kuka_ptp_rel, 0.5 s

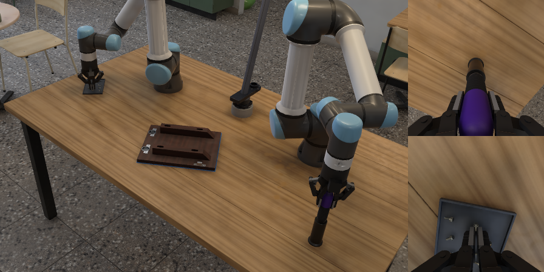R joints -60 3 141 145 90 63, 349 -660 788, 0 -1 -100, 84 -55 0, 2. L joints -45 -1 116 114 90 -15, 469 640 946, 0 0 -100, -50 87 0, 32. Camera 1465 943 1866, -63 -50 -59, -64 77 4

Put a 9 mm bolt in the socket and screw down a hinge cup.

R: PTP_REL {A1 2.35, A2 -3.22, A3 -2.03, A4 -8.60, A5 -2.25, A6 -3.84}
R: GRIP(0.5)
L: PTP_REL {A1 -0.17, A2 -2.33, A3 -4.17, A4 -6.48, A5 0.00, A6 -0.18}
L: GRIP(21.3)
